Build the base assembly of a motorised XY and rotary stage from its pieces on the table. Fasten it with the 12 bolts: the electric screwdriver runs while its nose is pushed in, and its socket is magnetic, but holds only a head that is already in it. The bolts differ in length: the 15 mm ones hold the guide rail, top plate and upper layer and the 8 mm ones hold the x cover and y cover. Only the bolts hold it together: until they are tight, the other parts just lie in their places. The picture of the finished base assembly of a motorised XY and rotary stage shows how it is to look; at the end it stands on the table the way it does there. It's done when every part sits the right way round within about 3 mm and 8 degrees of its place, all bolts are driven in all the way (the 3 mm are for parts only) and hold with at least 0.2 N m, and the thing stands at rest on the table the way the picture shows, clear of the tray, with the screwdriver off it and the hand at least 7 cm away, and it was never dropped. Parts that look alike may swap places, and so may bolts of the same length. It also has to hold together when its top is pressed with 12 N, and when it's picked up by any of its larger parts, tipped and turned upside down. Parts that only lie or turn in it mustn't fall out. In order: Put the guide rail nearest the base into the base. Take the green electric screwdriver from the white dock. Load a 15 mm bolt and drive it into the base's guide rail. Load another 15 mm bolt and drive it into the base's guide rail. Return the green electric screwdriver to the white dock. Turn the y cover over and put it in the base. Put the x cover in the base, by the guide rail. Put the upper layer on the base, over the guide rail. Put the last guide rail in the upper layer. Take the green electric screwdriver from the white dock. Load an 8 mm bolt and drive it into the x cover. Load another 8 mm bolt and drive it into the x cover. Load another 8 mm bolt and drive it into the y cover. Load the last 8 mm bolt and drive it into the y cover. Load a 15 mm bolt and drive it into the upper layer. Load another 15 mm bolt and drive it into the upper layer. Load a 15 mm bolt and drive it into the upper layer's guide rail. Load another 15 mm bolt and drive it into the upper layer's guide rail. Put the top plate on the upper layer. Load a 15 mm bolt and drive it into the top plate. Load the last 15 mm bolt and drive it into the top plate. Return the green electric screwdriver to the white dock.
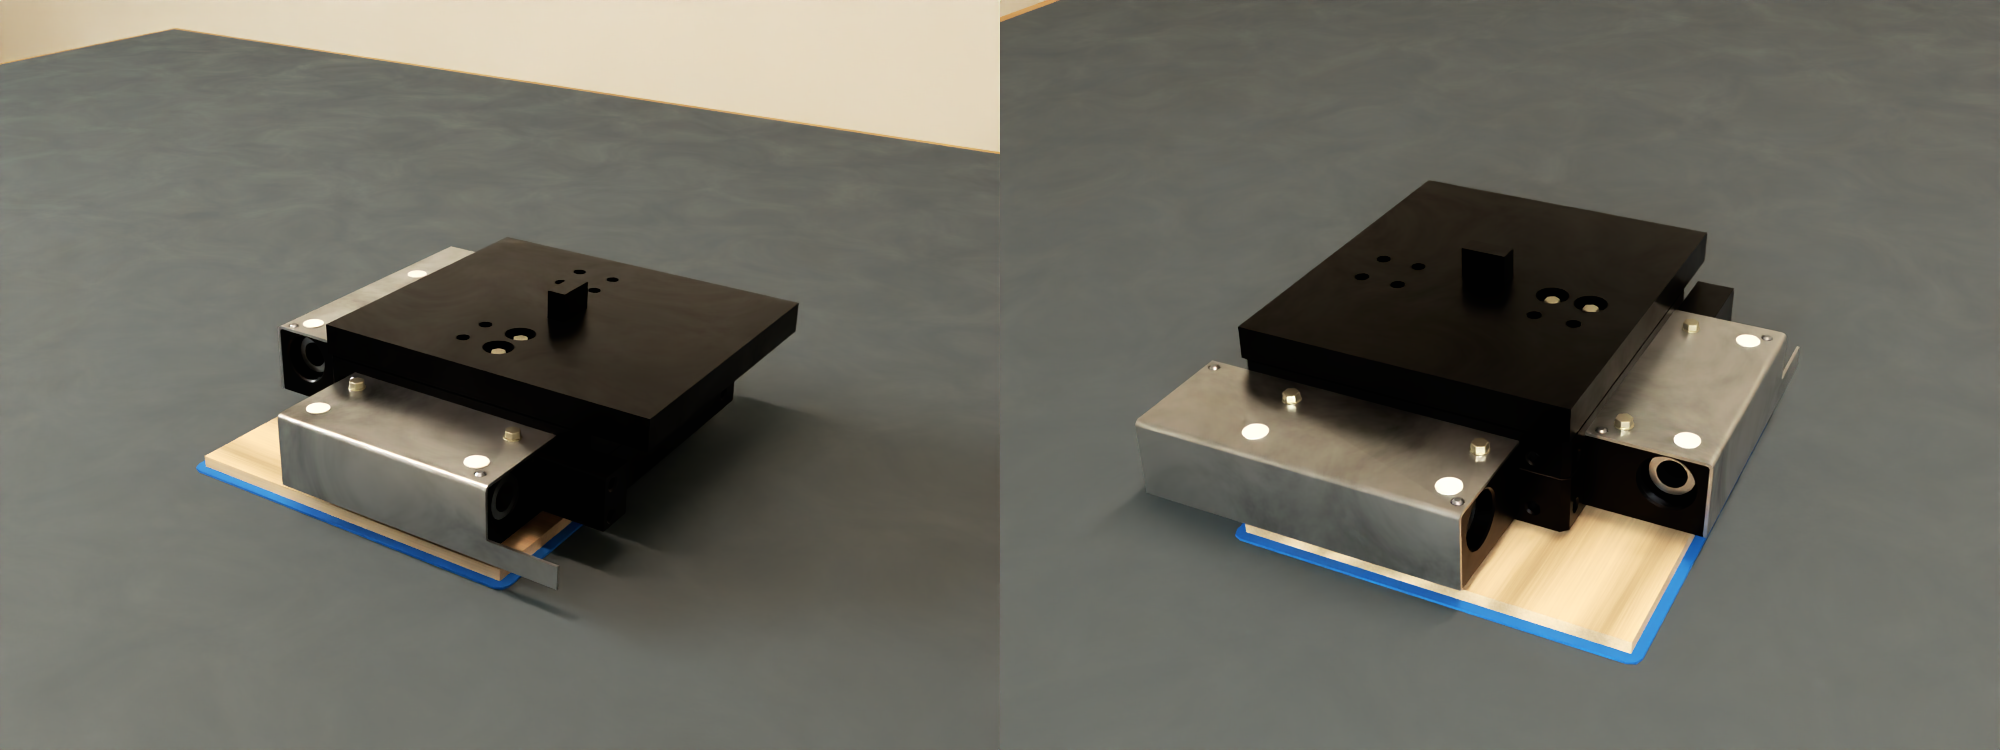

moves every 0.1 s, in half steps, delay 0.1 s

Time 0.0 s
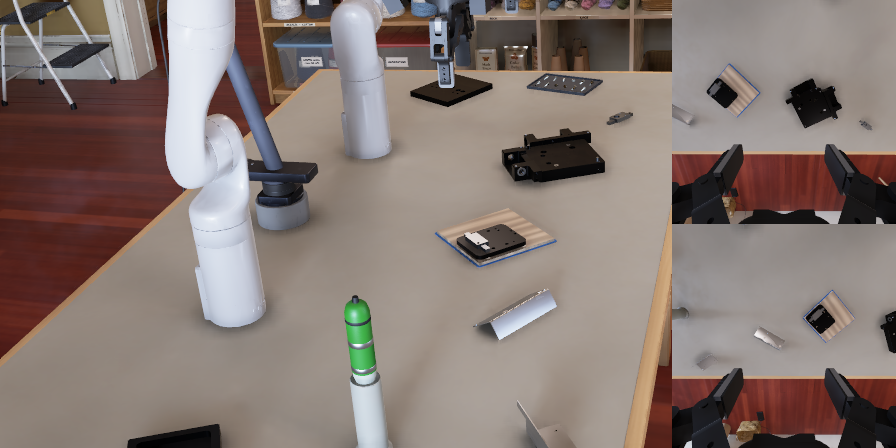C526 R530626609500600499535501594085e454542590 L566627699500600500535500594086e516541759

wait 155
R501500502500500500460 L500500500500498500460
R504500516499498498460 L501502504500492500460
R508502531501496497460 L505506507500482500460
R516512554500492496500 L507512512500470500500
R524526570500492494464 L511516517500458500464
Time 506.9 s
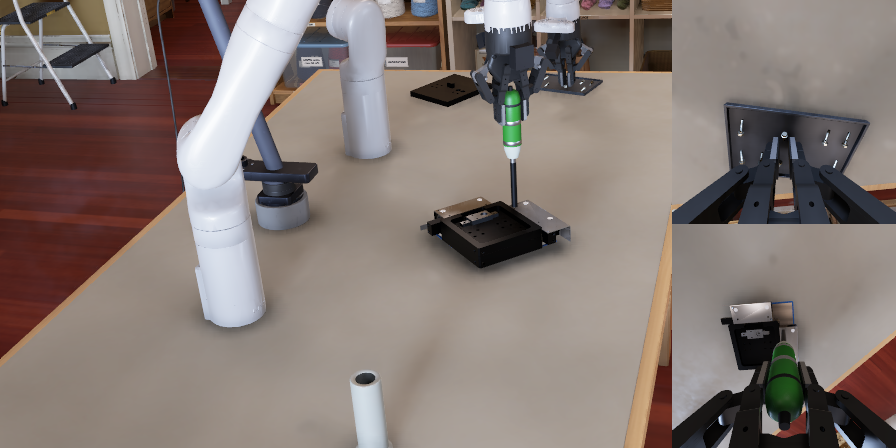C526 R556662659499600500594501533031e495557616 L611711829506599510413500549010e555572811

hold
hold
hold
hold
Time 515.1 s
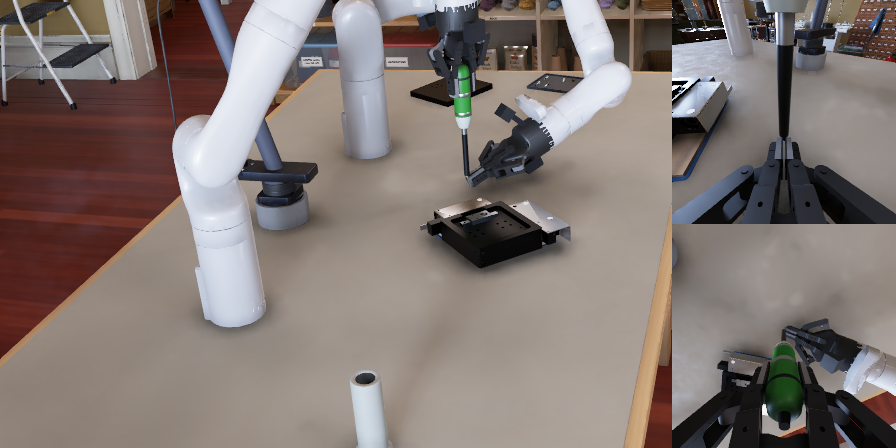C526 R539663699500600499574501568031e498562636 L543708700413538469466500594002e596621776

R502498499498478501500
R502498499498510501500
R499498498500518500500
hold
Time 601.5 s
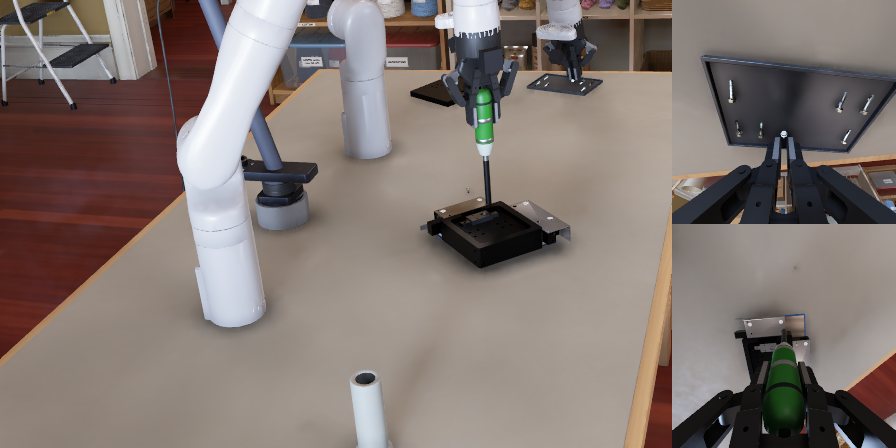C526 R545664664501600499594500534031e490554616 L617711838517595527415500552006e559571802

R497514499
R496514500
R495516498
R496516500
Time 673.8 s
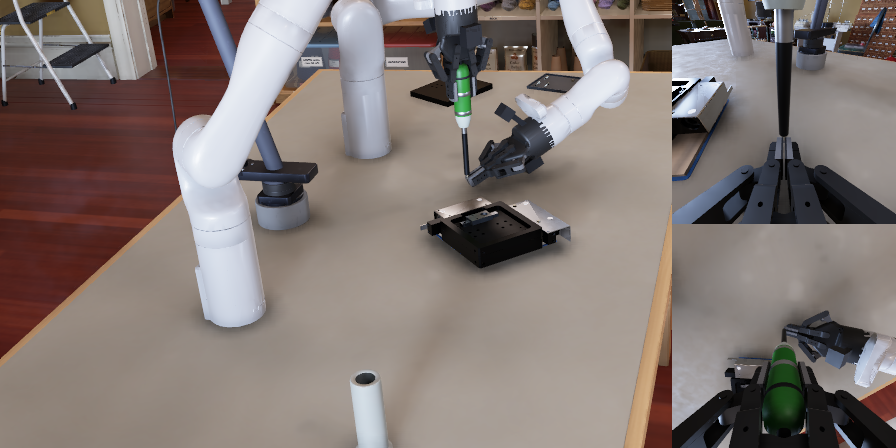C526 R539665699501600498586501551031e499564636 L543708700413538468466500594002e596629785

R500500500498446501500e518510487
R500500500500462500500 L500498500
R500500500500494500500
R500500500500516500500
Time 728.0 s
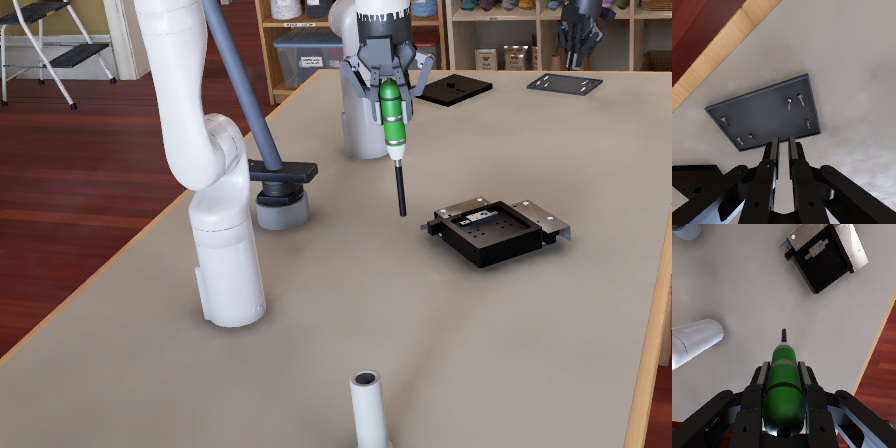C526 R507637605499600500598501479031e430539611 L617700828475596488551502414010e576590800

L519530512489516511500
L508532505
L504528500498502501500
L502522499
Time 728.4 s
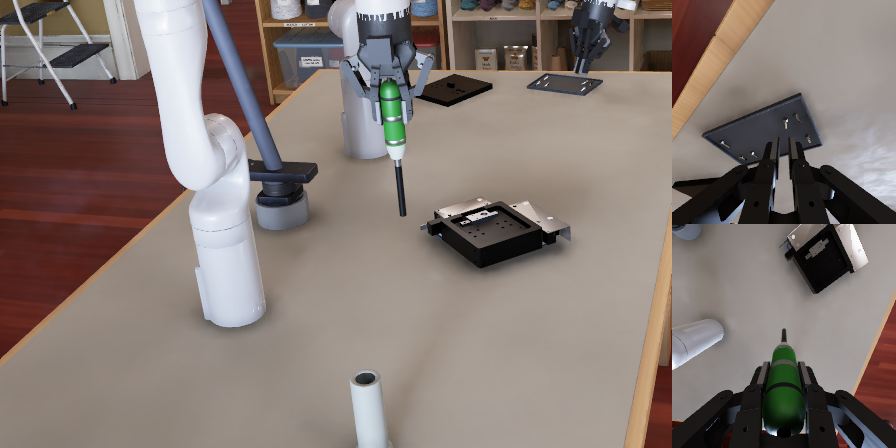C526 R507637605499600500598501479031e430539611 L619706830470594485545500411010e581601804

L502514499
hold
hold
hold
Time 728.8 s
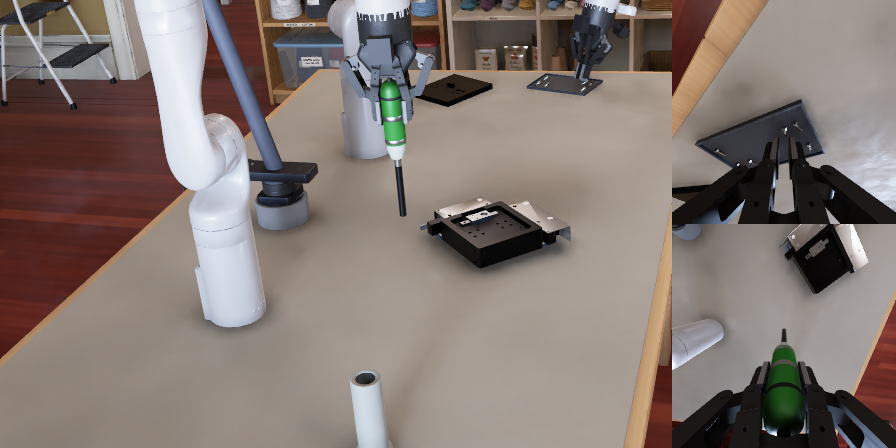C526 R507637605499600500598501479031e431539611 L620708830470594485545500410010e582603805

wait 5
L498502501
L497506499
L499508498
L501508497
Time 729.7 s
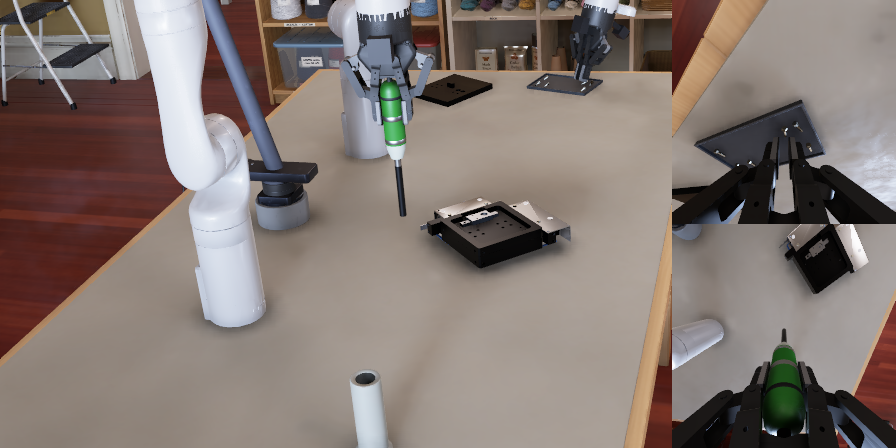C526 R507637605499600500598501479031e431539611 L619709830470594485545500410010e582602805

L500508500
L500506500
L498504501
L500504500
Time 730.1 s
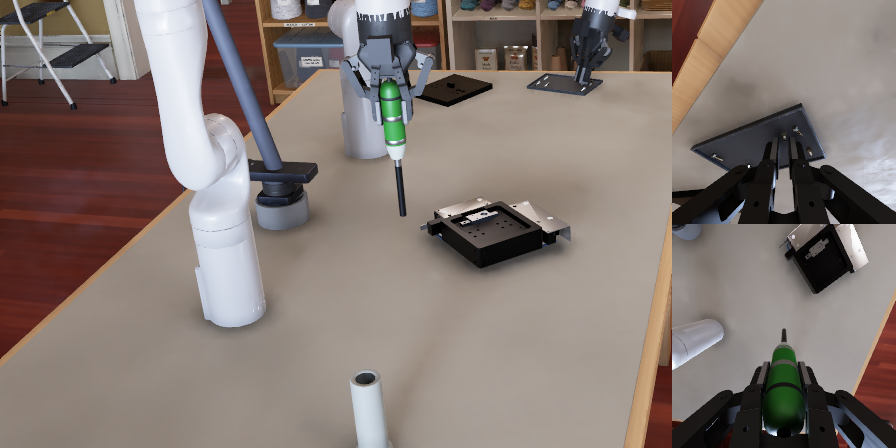C526 R507637605499600500598501479031e431539611 L620710830470594485545500410010e582603805

hold
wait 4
L500500500500500500495
L500500500500500500495
L500500500500500500495
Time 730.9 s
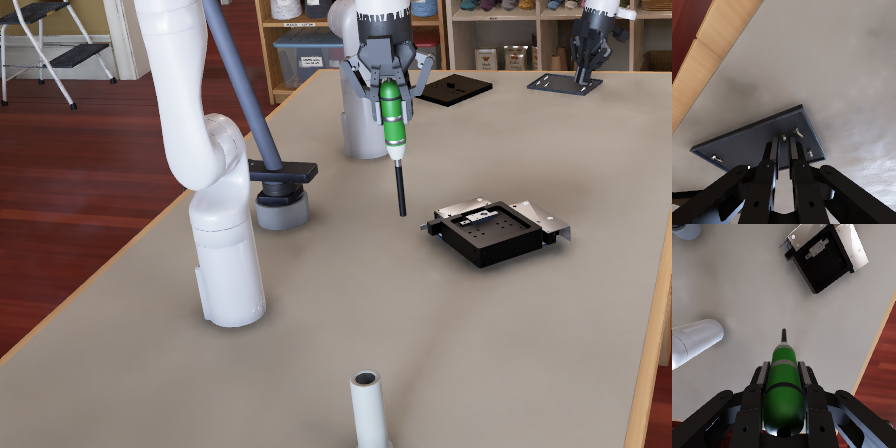C526 R507637605499600500598501479031e431539611 L620711830470594485545500410010e582603805

hold
hold
hold
hold
hold
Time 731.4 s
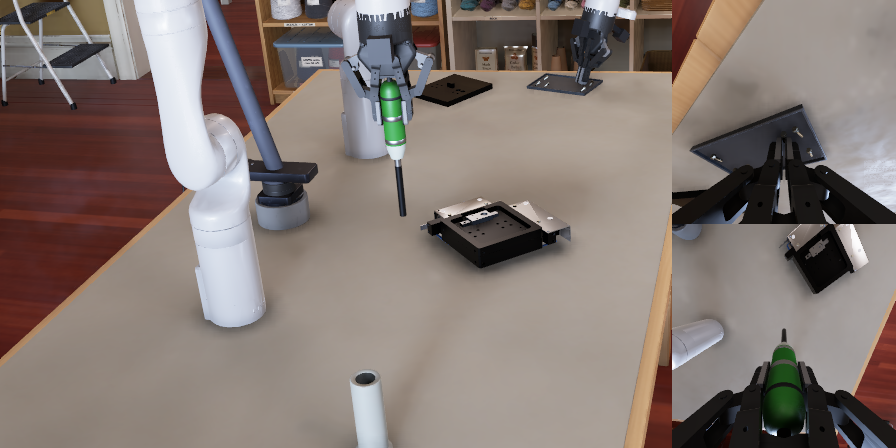C526 R507637605499600500598501479031e431539611 L620711830470594485545500410003e582603805

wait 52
L500498500
L500492500
L500480500
L500468494498504501500
L498460484496510500500
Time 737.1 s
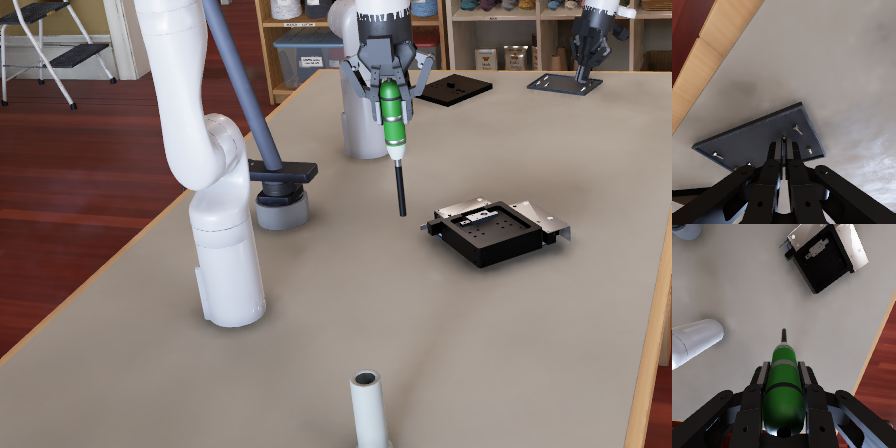C526 R507637605499600500598501479031e431539611 L619709829470594485545500410003e582602804

L493462464492520501500
L485468444488530502500
R503494507 L482476424482540503500
R506486517500496500500 L477482417478548504500
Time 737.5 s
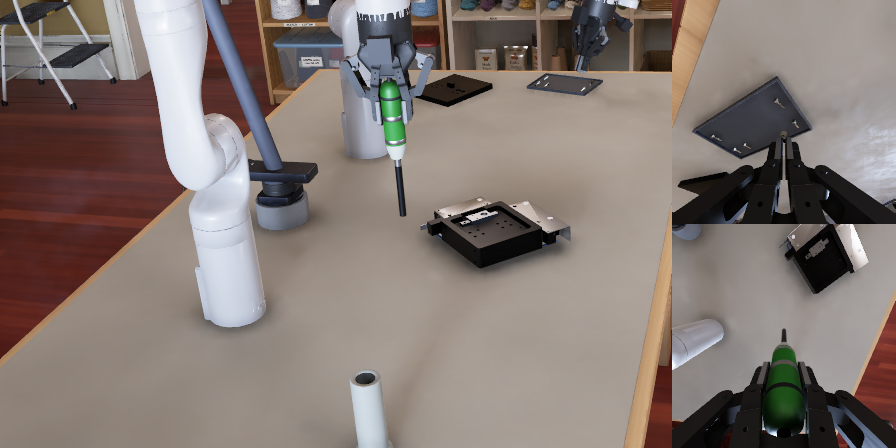C526 R507637605499600500598501479031e431539611 L618701823467593484532495405003e580596801

R512480532500494500500 L474484414475550503500
R516478547500492500500 L470486409475550503500
R521484561500490500500 L468488411473548502500
R524494568500488500500 L471494408471548502500
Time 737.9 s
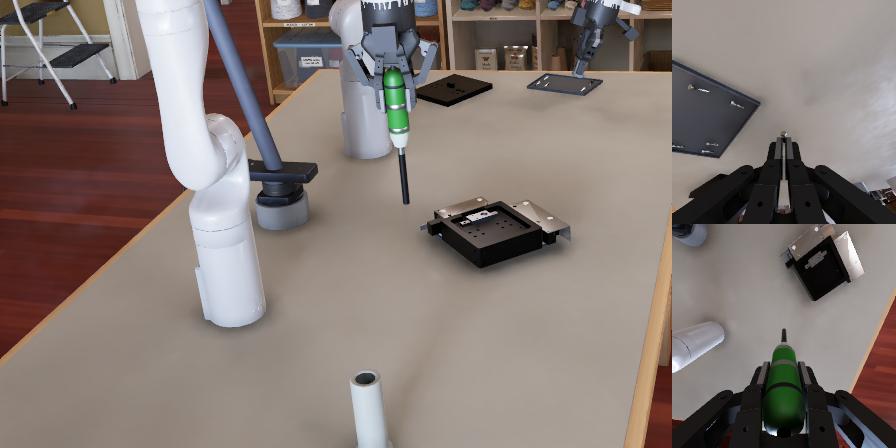C526 R509633611499600500598501482031e432539610 L613698805460590482498479402003e579590795

R524502570500488500500 L468498411471548502500
R525506572500488500500 L468498410471548502500
R525508572499488498500 L463496414470546501500
R525510572499488498500 L458496418468546501500
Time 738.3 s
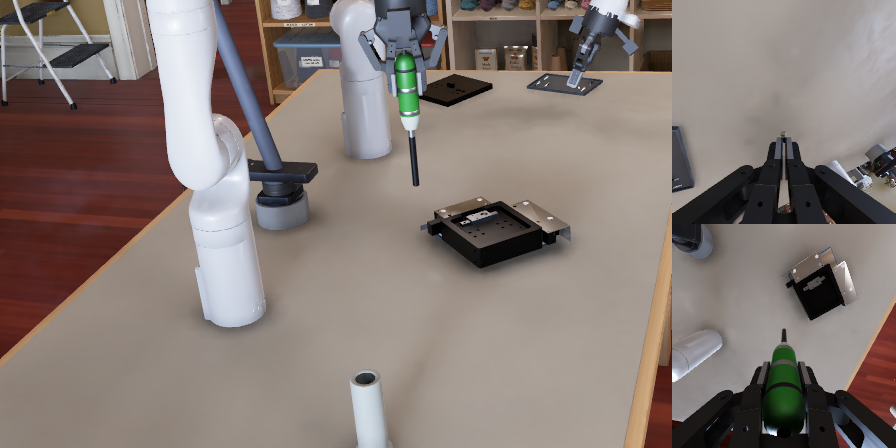C526 R514634627499600499600501492031e442539606 L605697784451585479462458418003e579587789

R524508574500488500500 L456496418466546500500
R524510574500488500500 L458498418466544500500
R524512574500488500500 L460498417464542501500
R526512574502488499500 L456500418464542501500
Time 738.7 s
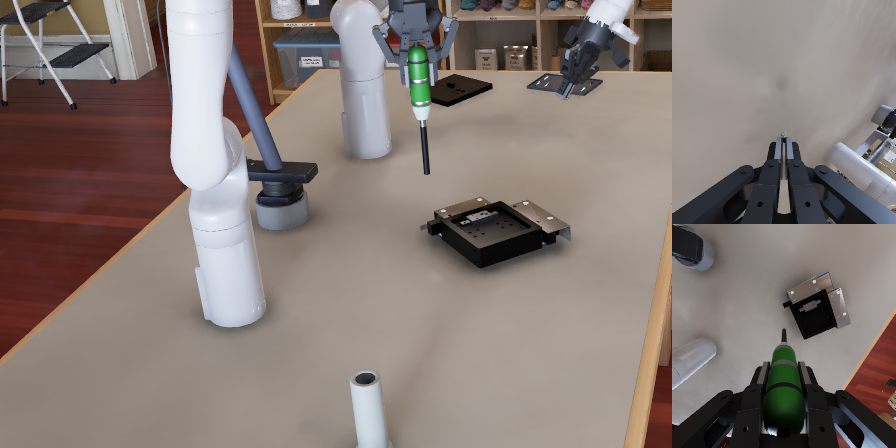C526 R519635640499600498600501499031e452540605 L597696768445580478441443442003e578585787

R527512575500488500500 L454502423463542499500
R525510576499488498500 L456502423461542500500
R524508574499488498500 L454502425461540500500
R525506572502488499500 L449504423461538500500
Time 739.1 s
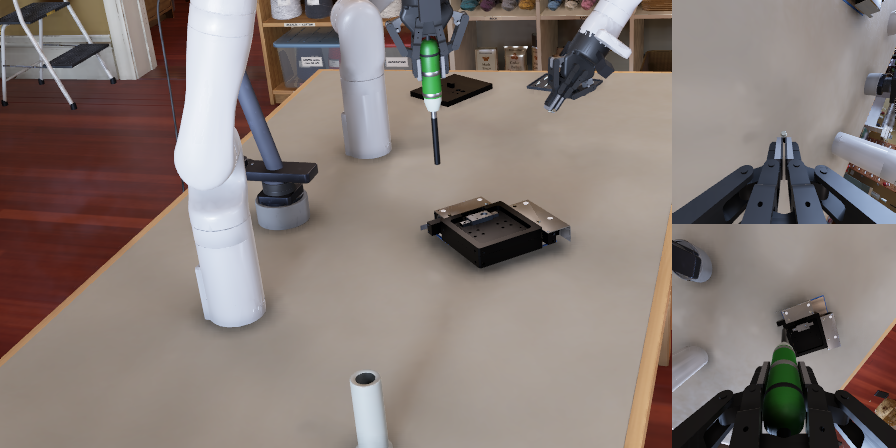C526 R524638656499600498600501508031e466543608 L588696752438574476429433479003e579586786

R527508571500488500500 L448502426461538498500
R527510571500488500500 L447504428459538499500
R525510572500488500500e560528535 L446504431456536497500
R525510572500488500500 L445506433456534497500
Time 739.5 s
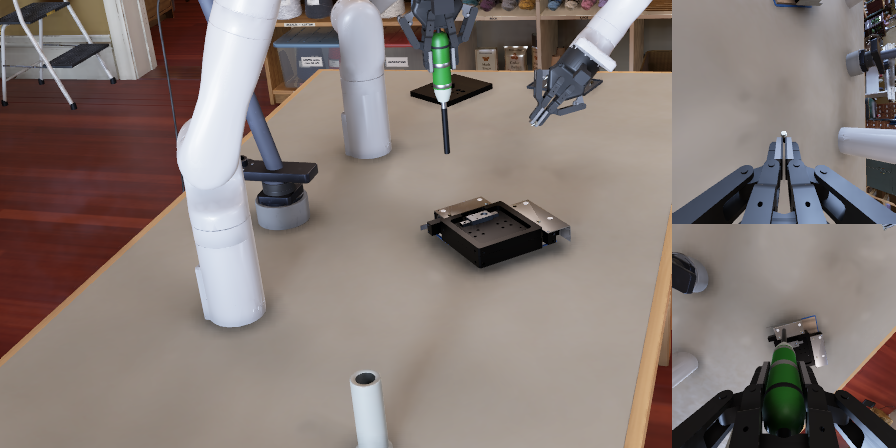C526 R530640671499600497599501517031e479548615 L577697736431568474428434519003e582590785

R524512574500488500500 L446506437456534497500
R522512575499488498500 L445506440456534497500
R520518569499488498500 L443504440456532496500
R518526564502488499500 L440506439454532496500
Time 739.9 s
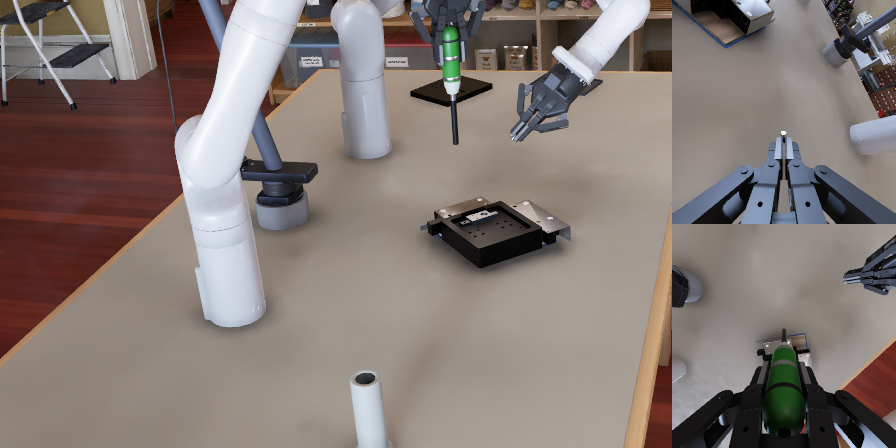C526 R535643686499600497597501525031e490555624 L566698723425561472436447556003e585596786

R517534551500490500500 L440510439454532496500
R515538539500492500500 L441514441454530496500
R511538528 L443516447454526498500
R506540517502496499500 L447518452456524497500
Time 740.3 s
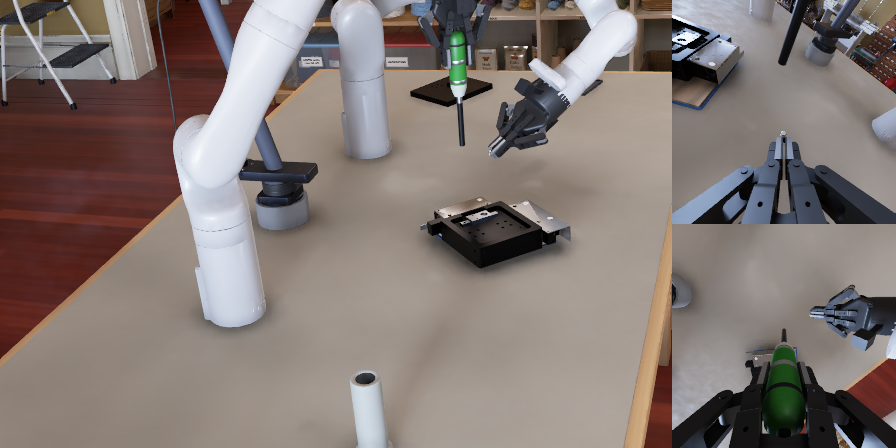C526 R538650698500600496595502533031e498563635 L552701709420553471454476585003e591609786

R503538507 L456520459463520497500
R501536502 L470524471473514497500
R499530498 L482526486484508498500
R499522498 L491522493
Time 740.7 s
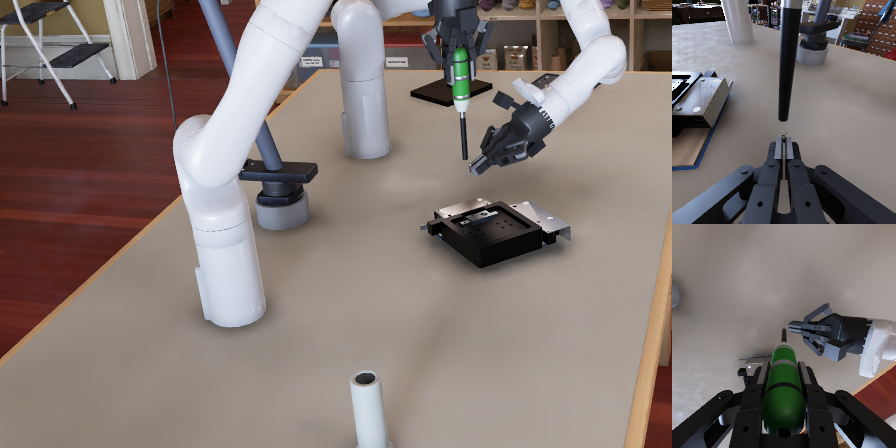C526 R539658700500600497594501534031e500564635 L544705702417547470465497594003e594618785

R499514498 L497518497
R499506498 L502510499500500500500
L500504500
L500500500
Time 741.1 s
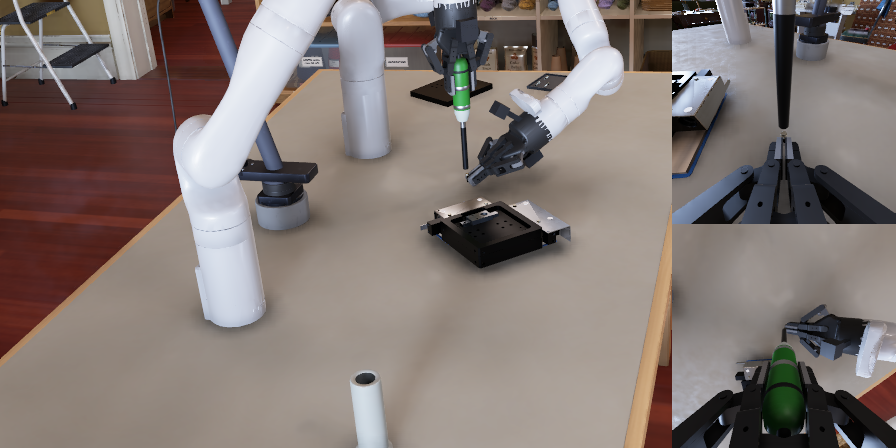C526 R539662699500600497594501534031e501564635 L543708701417547470466500594003e595622784

hold
R500498500
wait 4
R503500501
R503506501 L500502500
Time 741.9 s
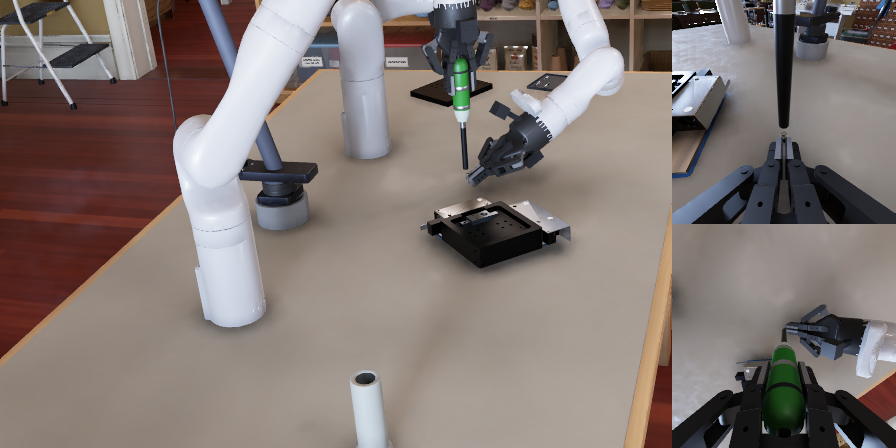C526 R539662699500600497594501534031e501564635 L543708701417547470466500594003e595622784

R503508501
R502508499 L500500500
hold
R500502500
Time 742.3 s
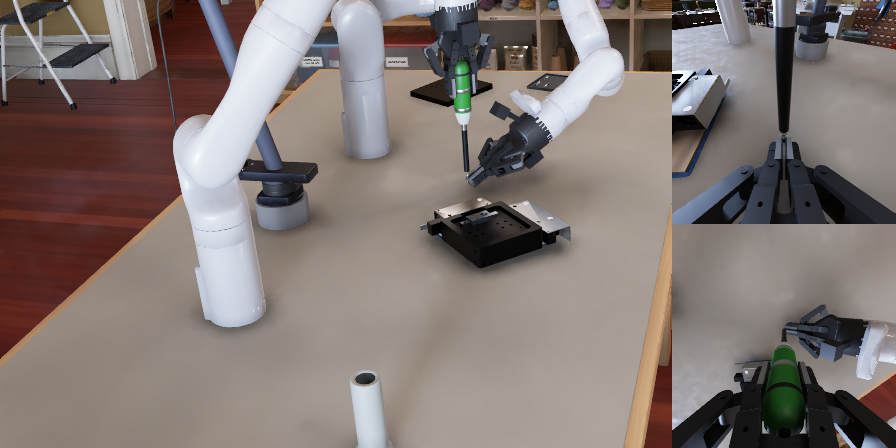C526 R539663700500600497594501534031e501565635 L543708701417547470466500594003e595622784

hold
hold
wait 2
R500500500
R497504499
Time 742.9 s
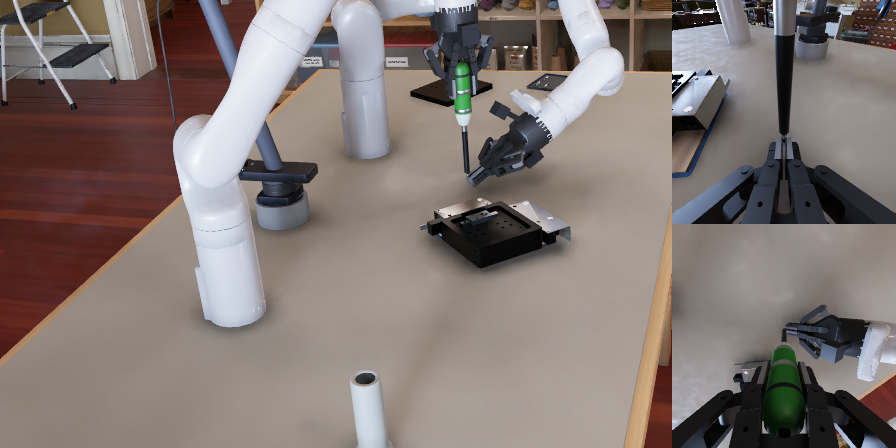C526 R539664700500600497594501534031e501565635 L543708701417547470466500594003e595622784

R497506499
hold
hold
hold
hold
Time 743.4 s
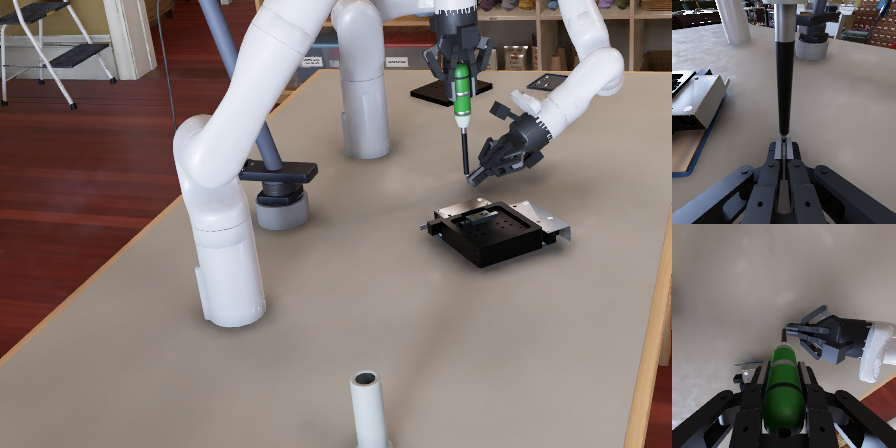C526 R539664700500600497594501534031e501565635 L543708701417547470466500594003e595622784

hold
R500500500500498500500
R500500500499480498500
R502500499499460498500
R500500500500448500500
R503500501500444500500
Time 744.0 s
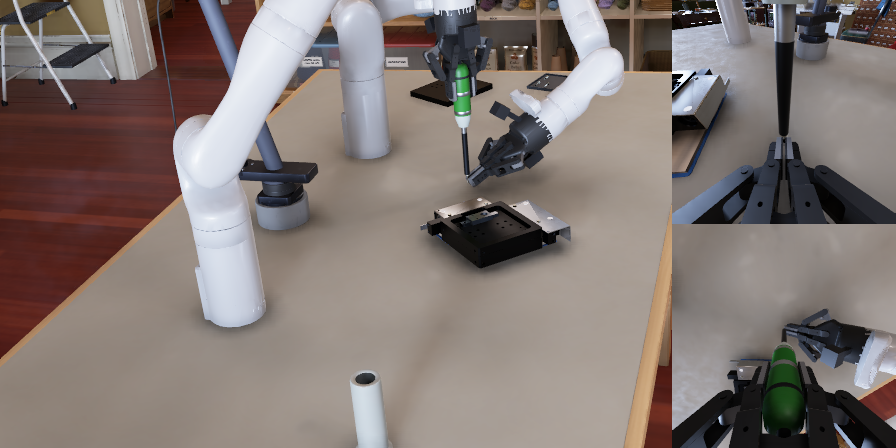C526 R539664700501600497586500551031e503566634 L543708701417547470466500594003e595622784

R500500500500444500500
R501496502498446501500
R500498500498446501500
R500498500498450501500
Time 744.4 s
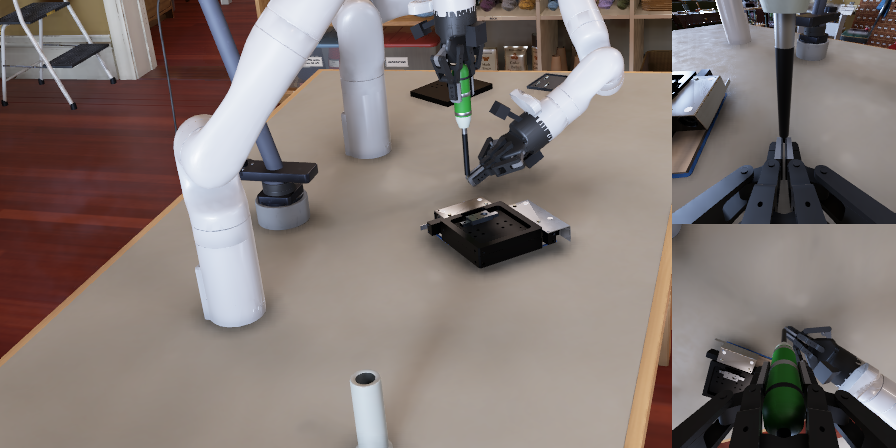C526 R539665700502600498563501578031e504567632 L543708701417547470466500594002e595622784

R502498499500478500500
R502498499500510500500
R500498500500518500500
hold
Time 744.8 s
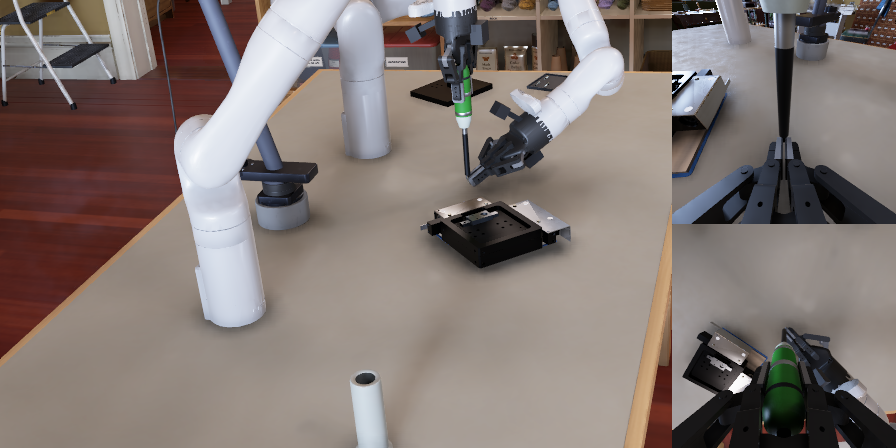C526 R540665700502600498549501587031e506568631 L543708701417547470466500594002e595622784

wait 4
R500496500
hold
hold
hold
R500496500
hold
hold
hold
L500502500500500500504
hold
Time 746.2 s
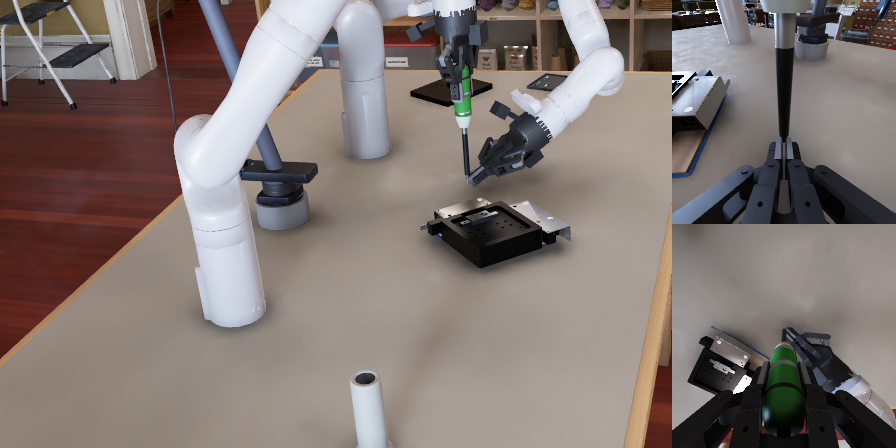C526 R539665700502600498552501585031e505567632 L543708701417546470466500594003e595622784

hold
hold
hold
hold
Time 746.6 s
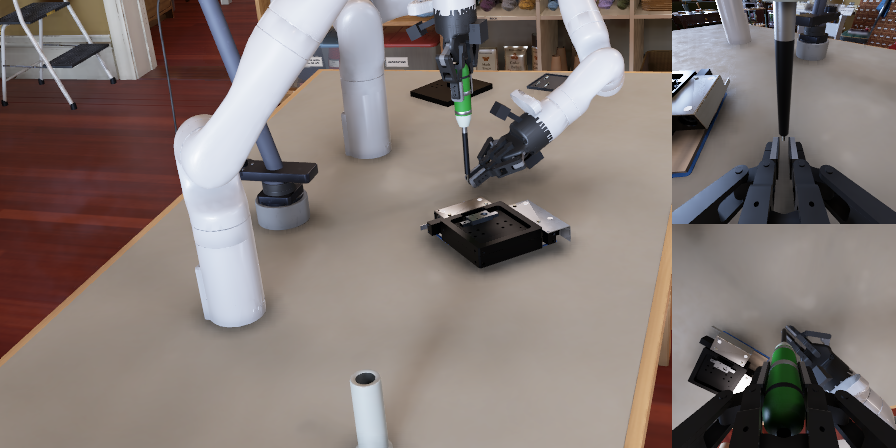C526 R539664700502600498552501585031e505567632 L543708701417546470466500594010e595622784

hold
hold
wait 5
R500492500
R500484500
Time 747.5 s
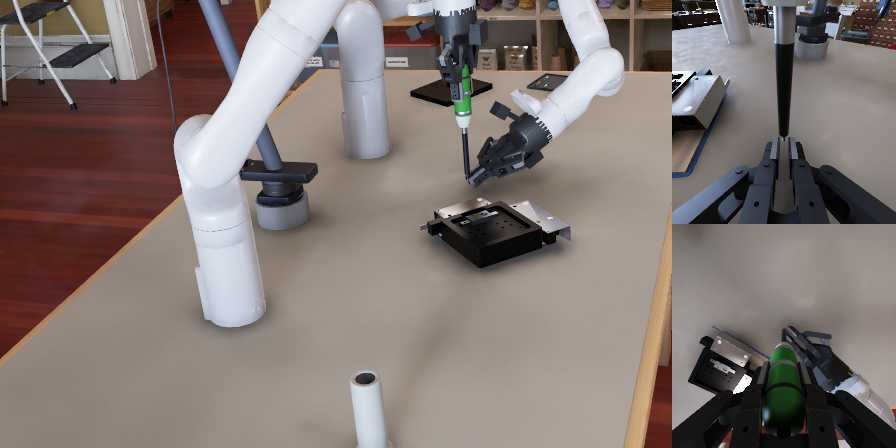C526 R539665700502600498552501585031e505567632 L543708701417547470466500594010e595622784

R500468500
R500456500
R499456498
R500468500
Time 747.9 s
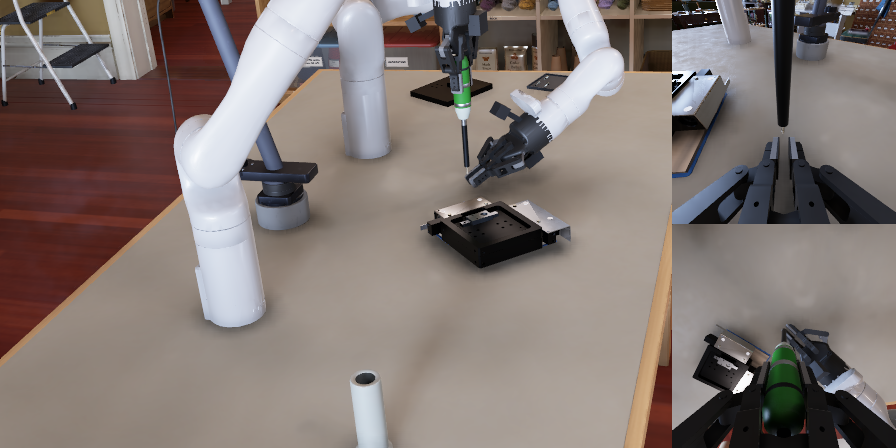C526 R539659699502600498552501585031e504566631 L543708701417547470466500594010e595622784

R498484501
hold
hold
hold
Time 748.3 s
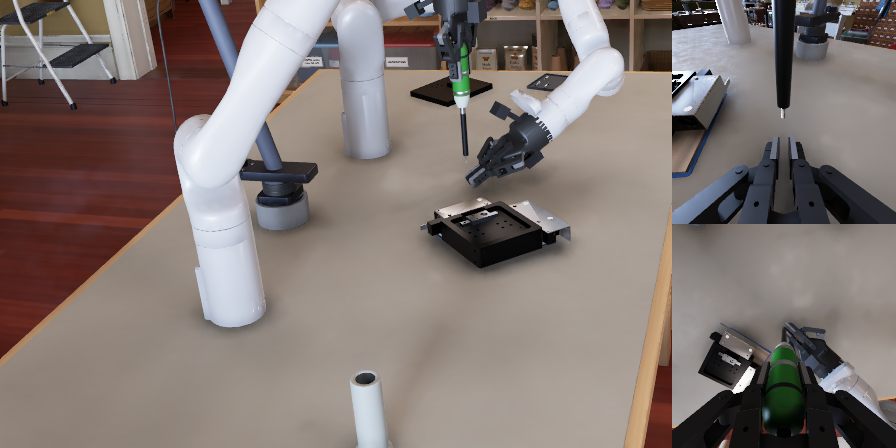C526 R539655700502600498552501585031e503565631 L543708701417547470466500594010e595622784

hold
hold
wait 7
R502496499 L501498502
R503494497 L503496503
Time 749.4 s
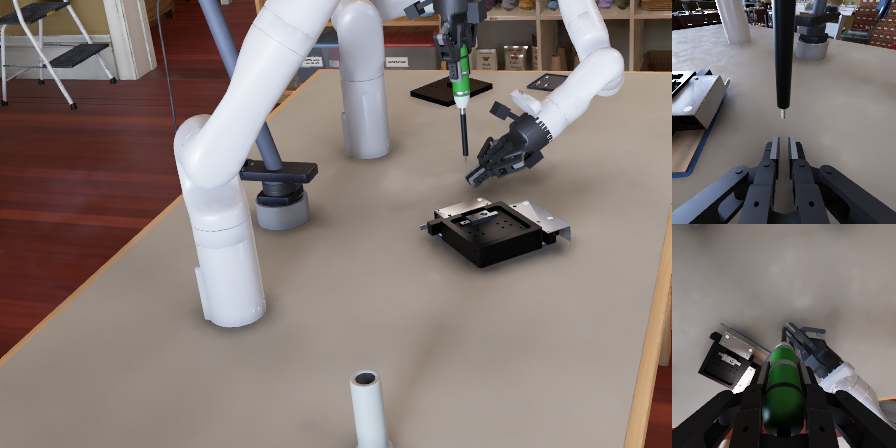C526 R539655699502600498552501585031e503565631 L543708701417547470466500594010e595622784

R504486488500504500500 L510492505
R507478474500510500500 L522486507504498500500
R517472449500520500500 L534476515511492502500
R523476425500526500500e488480447 L540468526520488501500
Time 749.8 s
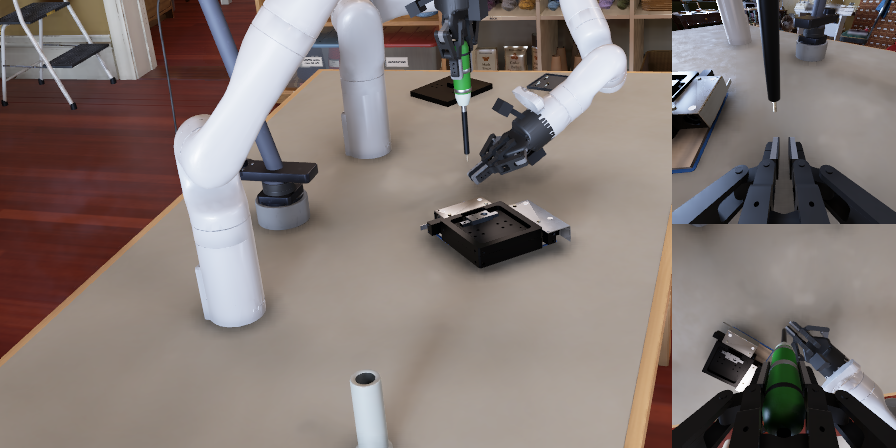C526 R540652697502600498555501584031e502564630 L545707702417547470466499594010e594621785

R528484406500532500500 L540466538531480503500
R528492399500534500500 L535466547540474504500
R529500395500534500500 L533478558544470504500
R529504391500536500500 L528486562547470506500
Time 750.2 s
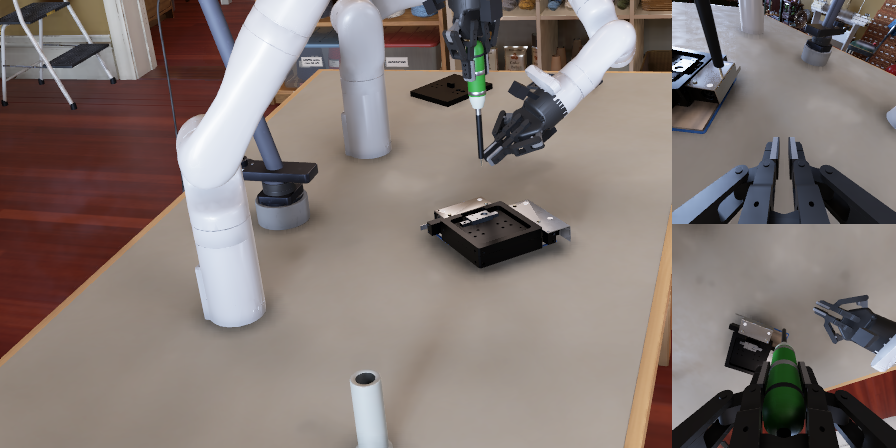C526 R546649676501600497574501568031e497558615 L554699710421552469451476584010e588605789

R531504390500536500500 L527496571547468506500
R532504392500534500500 L526498574545466506500
R528510399500532500500 L525500576544466504500
R523518410498530501500 L526498574543464505500
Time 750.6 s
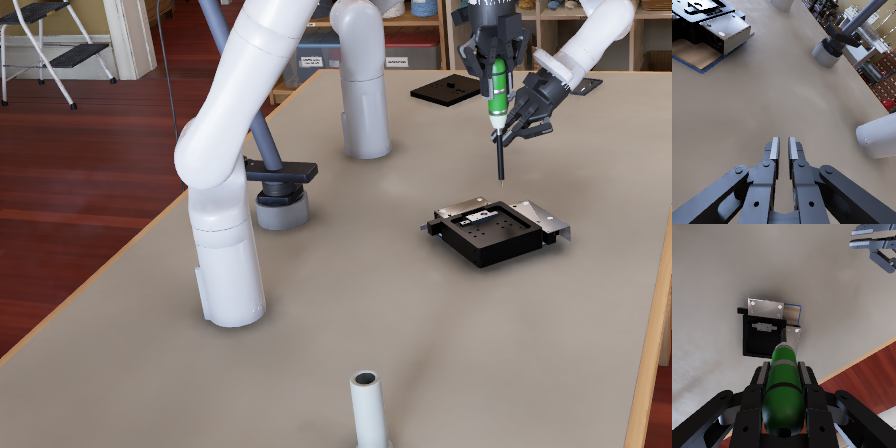C526 R552651654501600497588500547031e493555604 L560698725426559469436449558010e582593791

R516528434498522501500 L528496573543464505500
R512532457499514498500 L526500574543462505500
R505530479500508500500 L527500571542462503500
R503522492 L523500572540462504500
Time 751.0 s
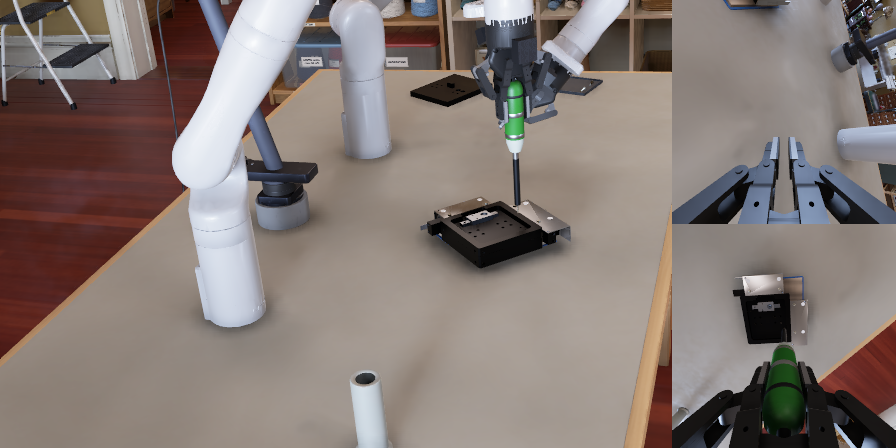C526 R555657642500600497594501534031e493556600 L565698740432566469427435520010e576585793

R502512499 L525498572538460505500
R500506500 L526496574538458505500
L528496573538458505500
L529496570536458505500
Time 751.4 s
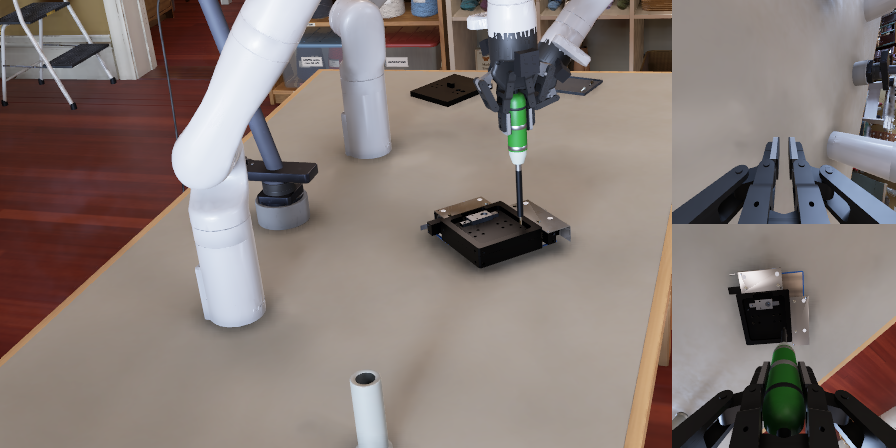C526 R556660641500600497594501533031e494556600 L570698754438572469429431485010e572580794

L530496572536458505500
L528498573536456504500
L525498572534456504500
L525498572532454505500
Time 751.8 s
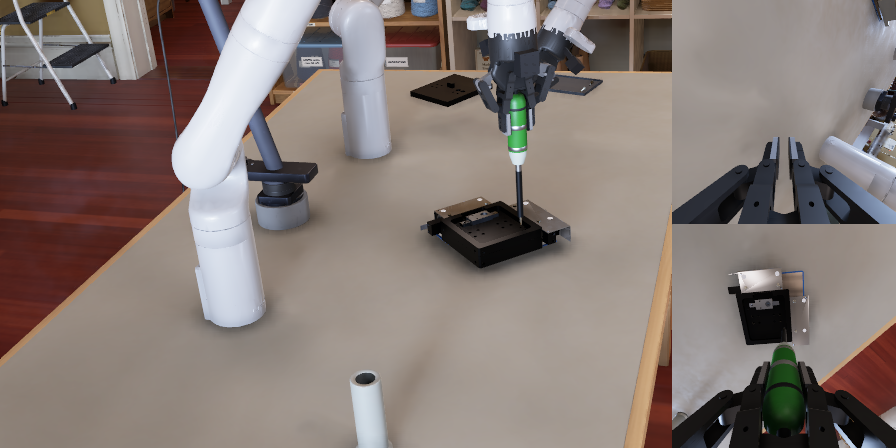C526 R556660641500600497594501533031e494556600 L576697771445578470445439443010e567575794

L524498570532454505500
L525498572531454503500
L525498572529452504500
L526500574527450505500
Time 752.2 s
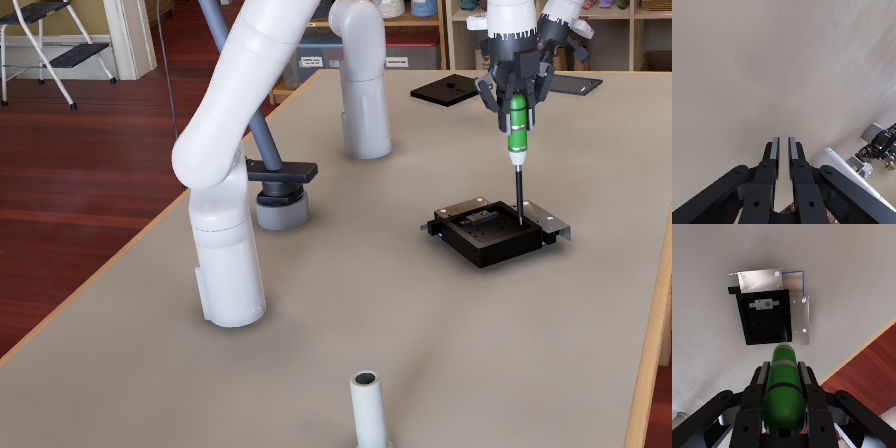C526 R556660641500600497594501533031e494556600 L581697784452582470467452419010e566574795

L528498573527450505500
L525498572526452505500
L524496570525450503500
L525496572525450503500
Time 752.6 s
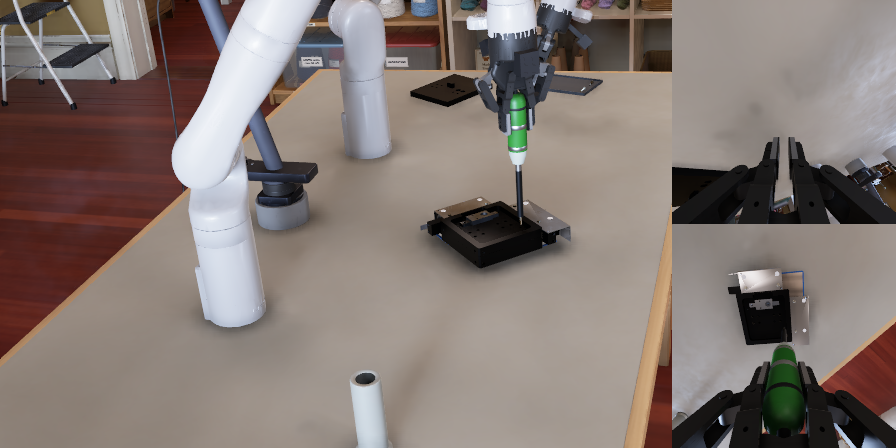C526 R556660641500600497594501533031e494556600 L587696801460587471506470405010e566575798

L526496574522448502500
L525496572520448503500
L524500574520448503500
L527504567519448504500
